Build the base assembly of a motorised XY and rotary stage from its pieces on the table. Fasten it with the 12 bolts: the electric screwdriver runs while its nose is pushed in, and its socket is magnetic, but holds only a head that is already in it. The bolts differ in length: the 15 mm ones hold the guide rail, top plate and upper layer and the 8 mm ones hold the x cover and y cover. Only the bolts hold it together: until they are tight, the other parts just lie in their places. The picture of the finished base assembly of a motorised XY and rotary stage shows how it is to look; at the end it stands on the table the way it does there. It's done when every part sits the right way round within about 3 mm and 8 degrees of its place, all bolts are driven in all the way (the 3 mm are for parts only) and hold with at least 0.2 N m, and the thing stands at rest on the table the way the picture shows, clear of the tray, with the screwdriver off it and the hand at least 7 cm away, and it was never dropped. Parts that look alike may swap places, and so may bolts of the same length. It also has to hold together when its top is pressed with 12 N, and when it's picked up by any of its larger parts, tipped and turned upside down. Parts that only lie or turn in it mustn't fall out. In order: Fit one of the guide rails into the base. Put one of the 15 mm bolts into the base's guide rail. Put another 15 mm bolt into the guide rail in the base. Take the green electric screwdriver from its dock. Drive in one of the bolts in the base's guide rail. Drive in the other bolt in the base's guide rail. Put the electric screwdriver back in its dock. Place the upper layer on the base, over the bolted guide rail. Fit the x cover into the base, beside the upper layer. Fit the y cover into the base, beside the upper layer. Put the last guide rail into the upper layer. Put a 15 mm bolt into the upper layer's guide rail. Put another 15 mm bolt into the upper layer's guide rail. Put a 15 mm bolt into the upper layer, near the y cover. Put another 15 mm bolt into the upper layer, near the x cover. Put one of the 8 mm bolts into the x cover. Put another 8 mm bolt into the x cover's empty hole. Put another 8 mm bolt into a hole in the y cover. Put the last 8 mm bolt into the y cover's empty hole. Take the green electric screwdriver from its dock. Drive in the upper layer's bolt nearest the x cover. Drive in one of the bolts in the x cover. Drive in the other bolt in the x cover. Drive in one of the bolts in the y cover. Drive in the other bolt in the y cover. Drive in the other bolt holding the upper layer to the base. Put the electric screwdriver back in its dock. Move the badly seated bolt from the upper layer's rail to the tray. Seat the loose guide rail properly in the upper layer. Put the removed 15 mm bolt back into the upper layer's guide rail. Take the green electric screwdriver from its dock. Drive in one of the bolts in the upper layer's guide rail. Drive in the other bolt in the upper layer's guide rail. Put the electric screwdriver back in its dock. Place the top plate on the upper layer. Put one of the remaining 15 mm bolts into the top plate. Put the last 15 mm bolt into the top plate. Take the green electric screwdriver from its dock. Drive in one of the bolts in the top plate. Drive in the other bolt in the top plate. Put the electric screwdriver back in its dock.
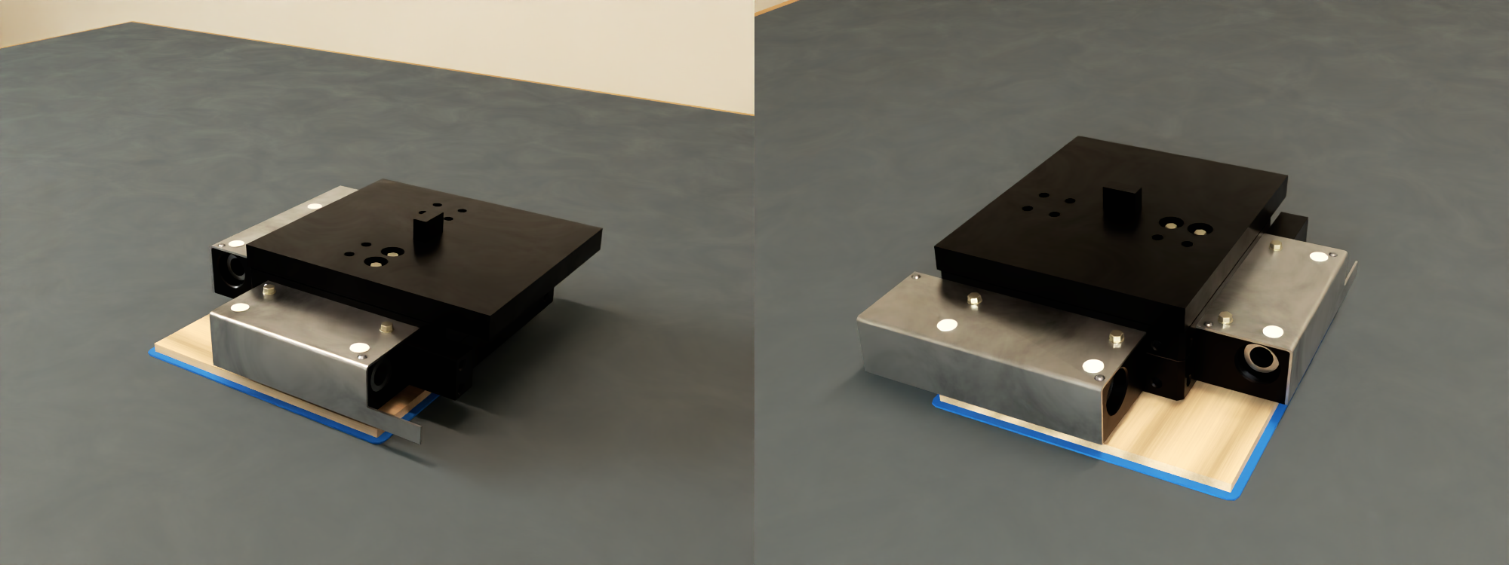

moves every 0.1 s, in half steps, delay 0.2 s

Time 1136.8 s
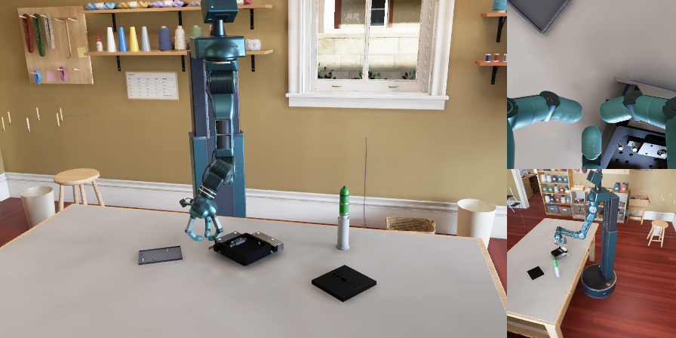C518 R453681618503600495591499542020t500482636i516509637m484509636e468640692

R394516487497530501500
R396516490496532501500
R399518491496530501500
R410520491498526499500
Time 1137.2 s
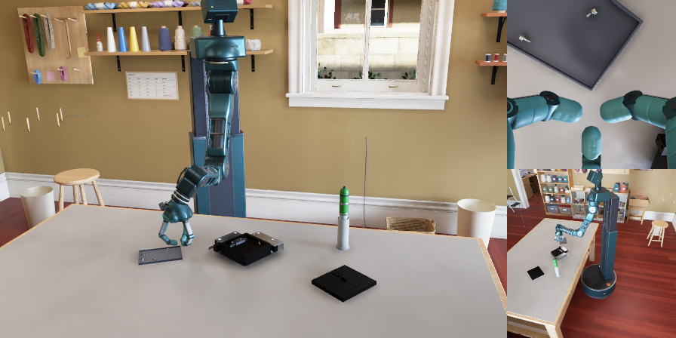C518 R431684615503600492598499522020t500482636i516509637m484509636e460637687

R429526493498522499500
R459532497
R484532499499506502500
R496518499
